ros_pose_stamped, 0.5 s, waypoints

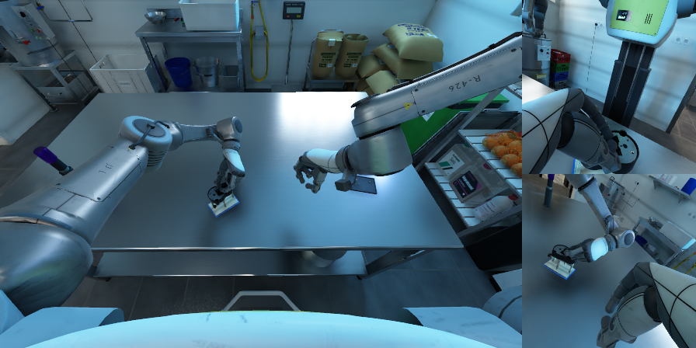R 449 -128 202, -4 10 -99, 80 61 3, 0, tips 18 39 122, 19 62 124, 6 47 80, -11 43 72. L 503 142 88, -60 48 -64, 69 71 -12, 0, tips 18 -42 122, 19 -58 123, 7 -48 68, -11 -47 60. Base. Head 0 52. Camera 131 -1 661, 61 0 -79, 0 -100 0
right_pose: {position: {x: 0.4494, y: -0.1284, z: 0.2016}, orientation: {x: -0.442, y: -0.895, z: -0.035, w: 0.041}}
right_gripper: {position: 0.0000}
right_thumb: {thumb_x: 0.0178, thumb_y: 0.0393, thumb_z: 0.1223}
right_index: {index_x: 0.0190, index_y: 0.0619, index_z: 0.1238}
right_middle: {middle_x: 0.0065, middle_y: 0.0475, middle_z: 0.0802}
right_ring: {ring_x: -0.0106, ring_y: 0.0433, ring_z: 0.0718}
left_pose: {position: {x: 0.5035, y: 0.1420, z: 0.0877}, orientation: {x: -0.364, y: -0.829, z: -0.109, w: 0.411}}
left_gripper: {position: 0.0000}
left_thumb: {thumb_x: 0.0183, thumb_y: -0.0421, thumb_z: 0.1221}
left_index: {index_x: 0.0195, index_y: -0.0585, index_z: 0.1235}
left_middle: {middle_x: 0.0070, middle_y: -0.0483, middle_z: 0.0679}
left_ring: {ring_x: -0.0107, ring_y: -0.0468, ring_z: 0.0603}
base: {forward: 0.0000, left: 0.0000, turn_left: 0.000}
head: {pan: 0.000, tilt: 0.908}

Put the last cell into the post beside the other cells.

right_pose: {position: {x: 0.4496, y: -0.1283, z: 0.2014}, orientation: {x: -0.442, y: -0.895, z: -0.034, w: 0.041}}
right_thumb: {thumb_x: 0.0176, thumb_y: 0.0399, thumb_z: 0.1222}
right_index: {index_x: 0.0188, index_y: 0.0619, index_z: 0.1236}
right_middle: {middle_x: 0.0065, middle_y: 0.0475, middle_z: 0.0803}
right_ring: {ring_x: -0.0106, ring_y: 0.0433, ring_z: 0.0719}
left_pose: {position: {x: 0.5034, y: 0.1421, z: 0.0874}, orientation: {x: -0.365, y: -0.829, z: -0.108, w: 0.411}}
left_thumb: {thumb_x: 0.0183, thumb_y: -0.0479, thumb_z: 0.1198}
left_index: {index_x: 0.0204, index_y: -0.0530, index_z: 0.1209}
left_middle: {middle_x: 0.0070, middle_y: -0.0476, middle_z: 0.0681}
base: {forward: -0.0001, left: -0.0002, turn_left: 0.000}
